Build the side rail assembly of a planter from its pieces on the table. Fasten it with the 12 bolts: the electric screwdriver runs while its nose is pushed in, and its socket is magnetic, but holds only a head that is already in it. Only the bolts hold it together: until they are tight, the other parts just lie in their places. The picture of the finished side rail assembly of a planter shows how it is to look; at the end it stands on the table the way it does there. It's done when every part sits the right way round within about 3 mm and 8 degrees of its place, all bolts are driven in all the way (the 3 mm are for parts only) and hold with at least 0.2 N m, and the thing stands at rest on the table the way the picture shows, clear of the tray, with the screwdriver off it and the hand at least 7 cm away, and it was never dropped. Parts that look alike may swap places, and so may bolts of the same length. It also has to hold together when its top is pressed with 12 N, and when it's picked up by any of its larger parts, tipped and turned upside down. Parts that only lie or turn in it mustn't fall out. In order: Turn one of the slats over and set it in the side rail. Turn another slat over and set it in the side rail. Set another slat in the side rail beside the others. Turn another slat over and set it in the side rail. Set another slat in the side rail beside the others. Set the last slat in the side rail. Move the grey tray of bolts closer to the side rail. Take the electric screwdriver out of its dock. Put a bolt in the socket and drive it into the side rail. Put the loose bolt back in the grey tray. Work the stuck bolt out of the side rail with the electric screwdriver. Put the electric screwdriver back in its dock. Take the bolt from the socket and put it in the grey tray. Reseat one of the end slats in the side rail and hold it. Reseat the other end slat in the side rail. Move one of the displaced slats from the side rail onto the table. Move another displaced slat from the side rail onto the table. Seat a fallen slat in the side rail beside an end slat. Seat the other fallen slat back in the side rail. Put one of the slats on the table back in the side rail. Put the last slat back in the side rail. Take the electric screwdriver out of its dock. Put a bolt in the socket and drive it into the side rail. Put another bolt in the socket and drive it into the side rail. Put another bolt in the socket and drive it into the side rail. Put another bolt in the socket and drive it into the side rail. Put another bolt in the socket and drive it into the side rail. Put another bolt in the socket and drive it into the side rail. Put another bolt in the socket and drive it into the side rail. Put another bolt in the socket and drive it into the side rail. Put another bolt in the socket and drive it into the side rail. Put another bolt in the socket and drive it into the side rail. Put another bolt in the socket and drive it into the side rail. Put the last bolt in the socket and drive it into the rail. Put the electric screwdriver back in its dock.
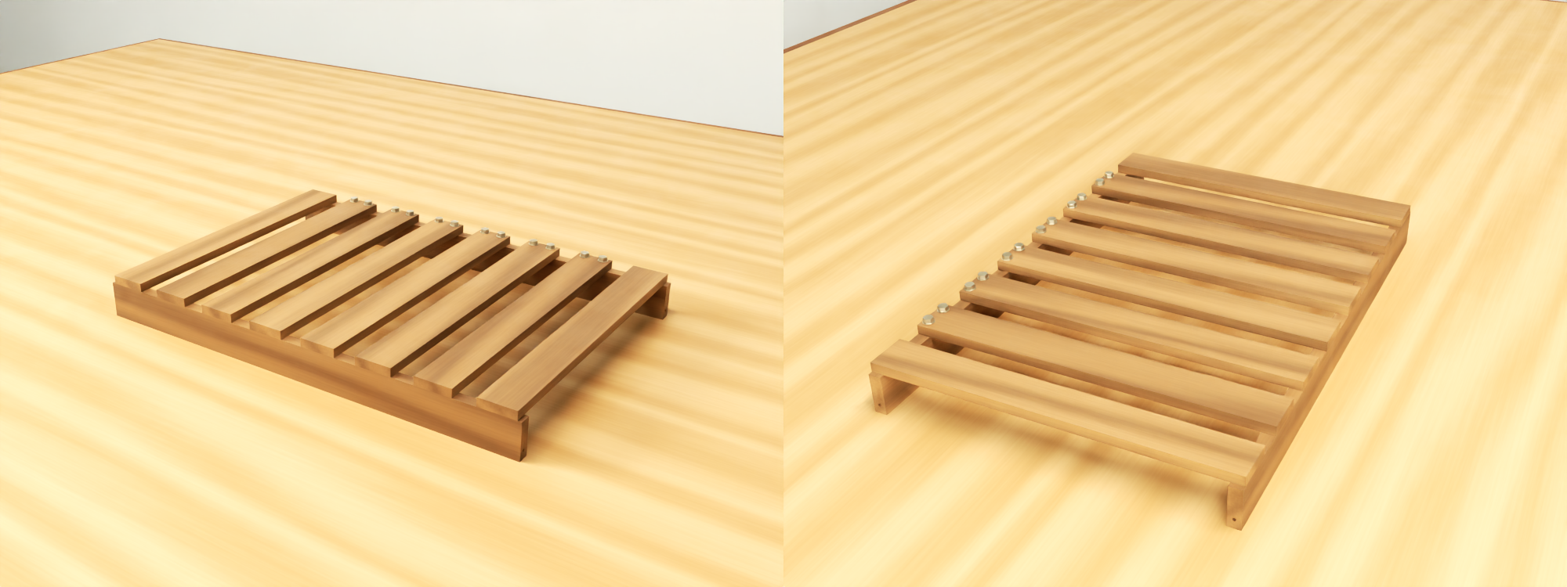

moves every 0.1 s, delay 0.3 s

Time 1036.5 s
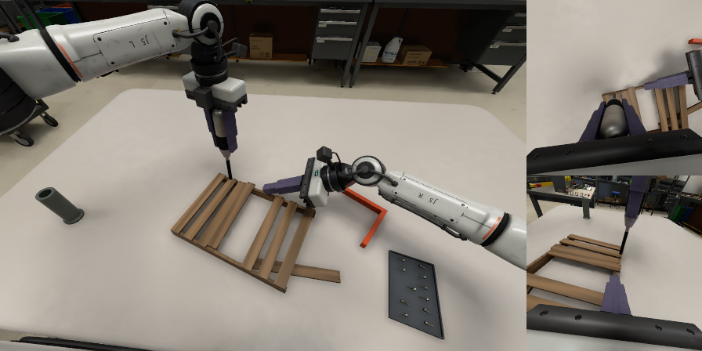C548 R501620341419553525529501596000e603572268 L475591353504600499586496449036e417527304 E506548

hold
hold
hold
hold
hold
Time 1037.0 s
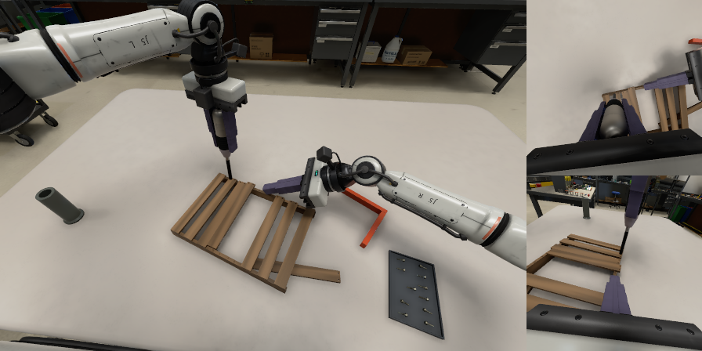C548 R501620341419553525529501596000e603572268 L475591353504600499586496449036e417527304 E506548

hold
hold
hold
hold
hold
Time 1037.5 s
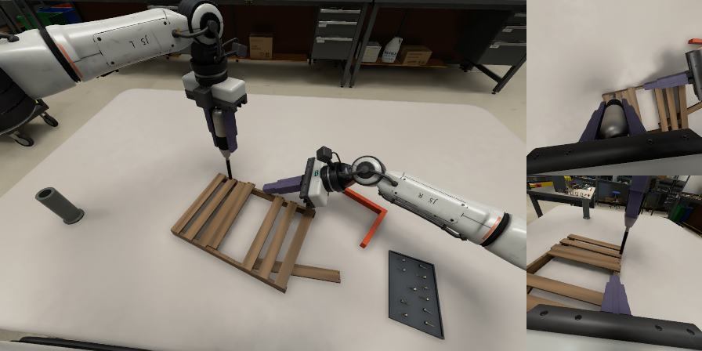C548 R501620341419553525529501596000e603572268 L475591353504600499586496449036e417527304 E506548

hold
hold
hold
hold
hold
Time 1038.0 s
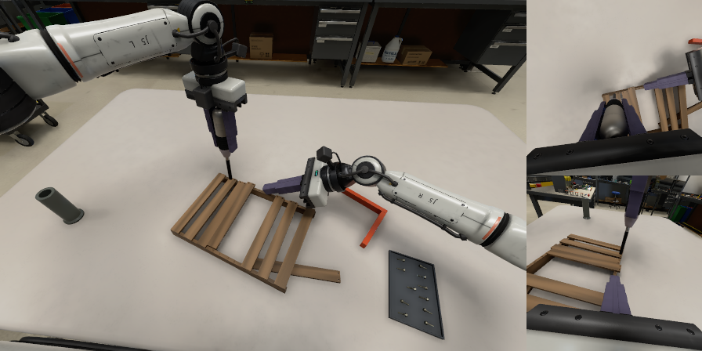C548 R501620341419553525529501596000e603572268 L475591353504600499586496449036e417527304 E506548

hold
hold
hold
hold
hold
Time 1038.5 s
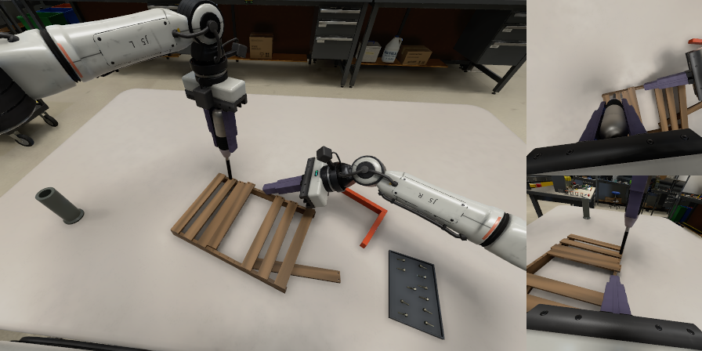C548 R501620341419553525529501596000e603572268 L475591353504600499586496449036e417527304 E506548

hold
hold
hold
hold
hold
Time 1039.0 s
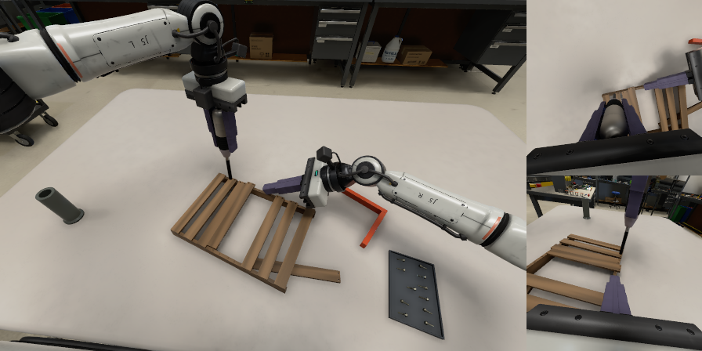C548 R501620341419553525529501596000e603572268 L475591353504600499586496449036e417527304 E506548

hold
hold
hold
hold
hold
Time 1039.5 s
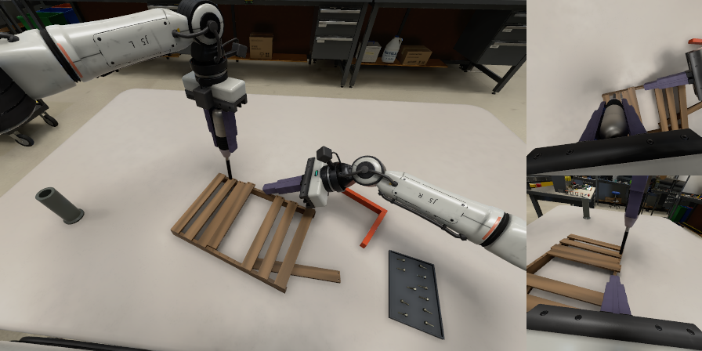C548 R501620341419553525529501596000e603572268 L475591353504600499586496449036e417527304 E506548

hold
hold
hold
hold
hold
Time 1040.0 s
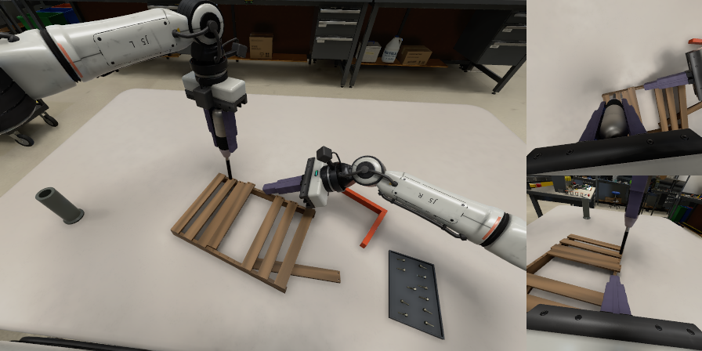C548 R501620341419553525529501596000e603572268 L475591353504600499586496449036e417527304 E506548

hold
hold
hold
hold
hold
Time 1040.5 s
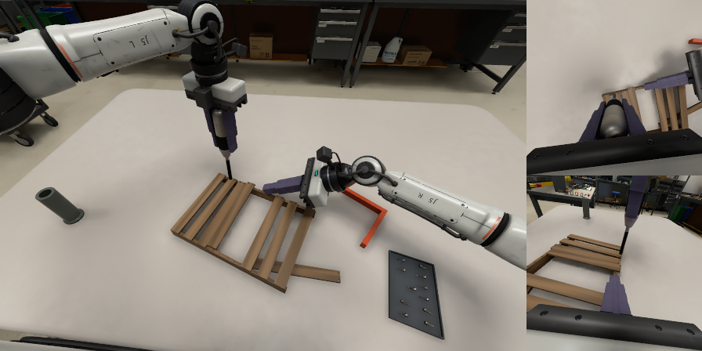C548 R501620341419553525529501596000e603572268 L475591353504600499586496449036e417527304 E506548

hold
hold
hold
hold
hold
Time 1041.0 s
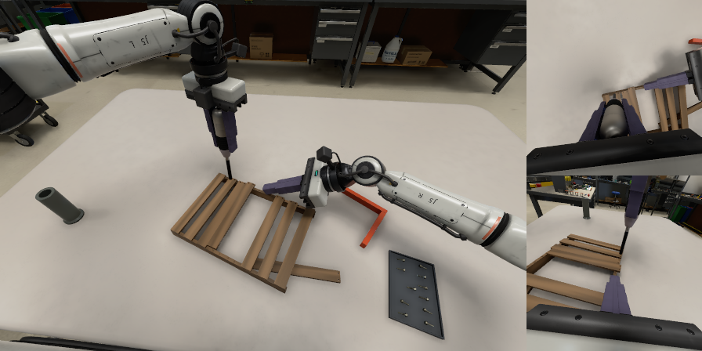C548 R501620341419553525529501596000e603572268 L475591353504600499586496449036e417527304 E506548

hold
hold
hold
hold
hold
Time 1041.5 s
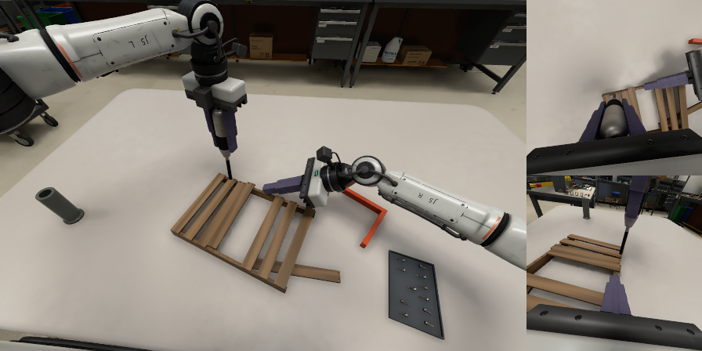C548 R501620341419553525529501596000e603572268 L475591353504600499586496449036e417527304 E506548

hold
hold
hold
hold
L498499502499500496500
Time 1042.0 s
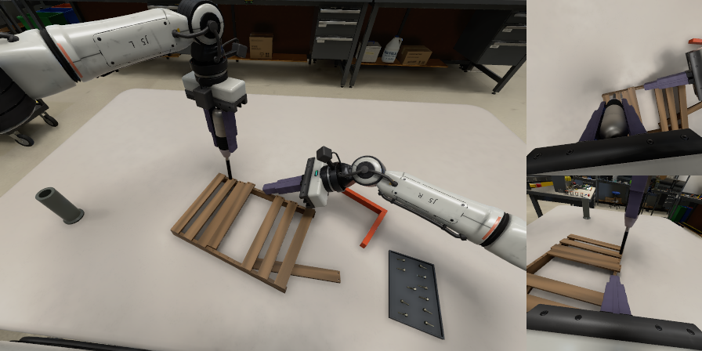C548 R501620341419553525529501596000e603572268 L475591353504600499586496449036e417527304 E506548

L497499502499500494500
L496499502498499493500
L496499503
hold
hold
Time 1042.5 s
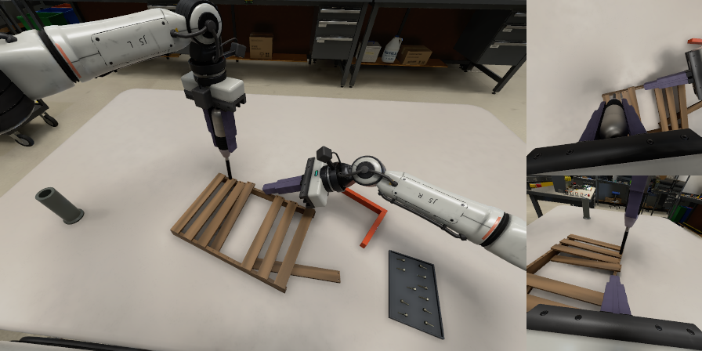C548 R501620341419553525529501596000e603572268 L474591353504600499586496449036e416528304 E506548

hold
hold
hold
hold
hold
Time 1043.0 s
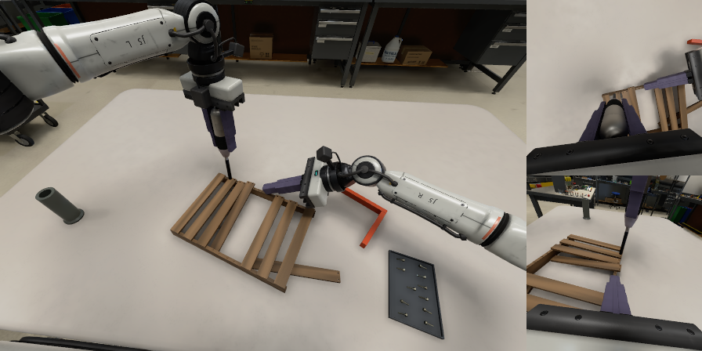C548 R500619341419552525529500596000e603572268 L474591354505600498586495449036e416528304 E506548

hold
hold
R501514496
hold
hold
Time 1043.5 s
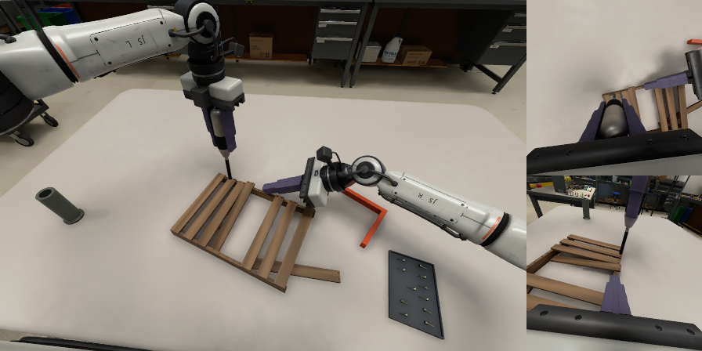C548 R500619341419552525529500596000e603572268 L474591354505600498586495449036e416528304 E506548

hold
hold
hold
hold
hold
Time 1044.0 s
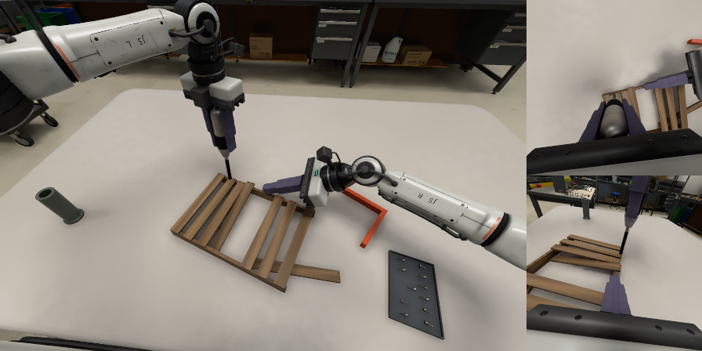C548 R500619341418552525529500596000e603572268 L474591354505600498586495449036e416528304 E506548

hold
hold
hold
hold
hold
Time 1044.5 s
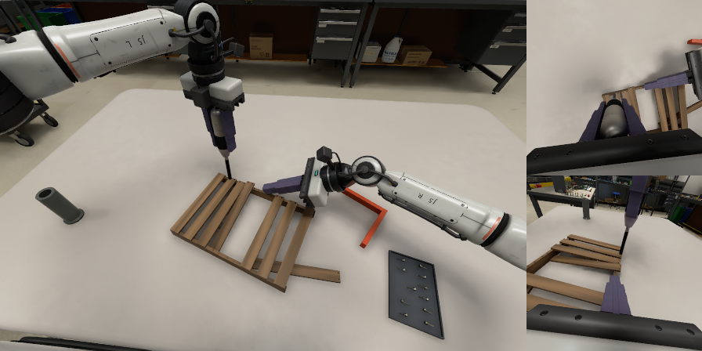C548 R501620341419552525529500596000e603572268 L474591354505600498586495449036e416528304 E506548

hold
hold
hold
hold
hold
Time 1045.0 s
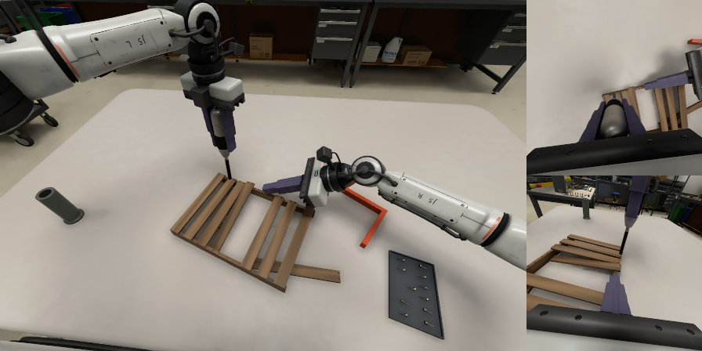C548 R500620341419552525529500596000e603572268 L474591354505600498586495449036e416528304 E506548

hold
hold
hold
hold
hold
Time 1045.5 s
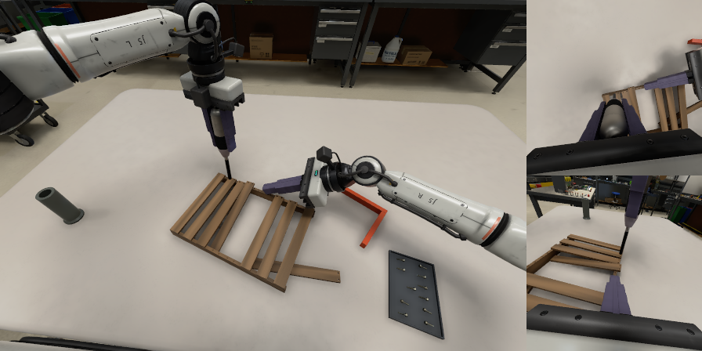C548 R500620341419552525529500596000e603572268 L474591354505600498586495449036e416528304 E506548

hold
hold
hold
hold
hold
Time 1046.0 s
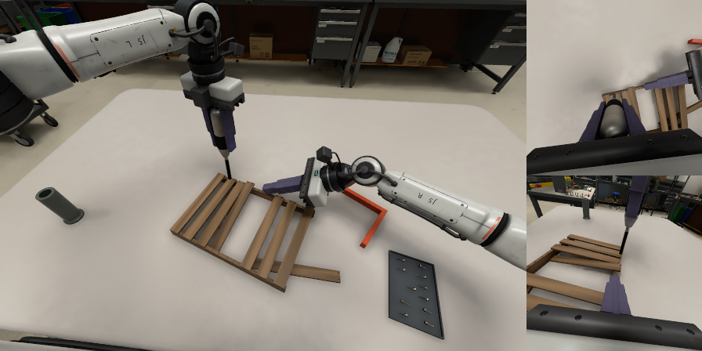C548 R500620341419552525529500596000e603572268 L474591354505600498586495449036e416528304 E506548

hold
hold
hold
hold
L498499502498500493500
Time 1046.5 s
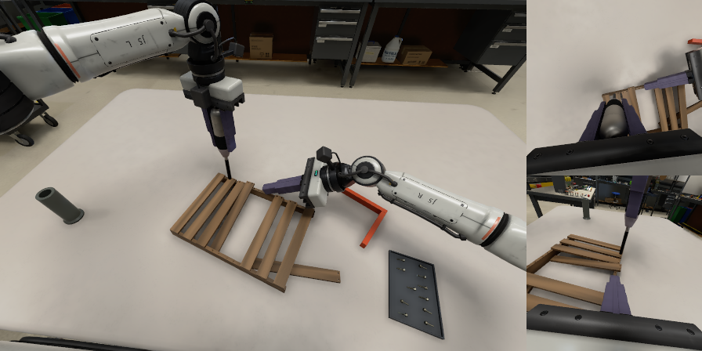C548 R500620341418552525529500596000e603572268 L474591354505600498586495449036e416528304 E506548

L496499502497500492500
L495500502497499491500
L496500502
hold
hold
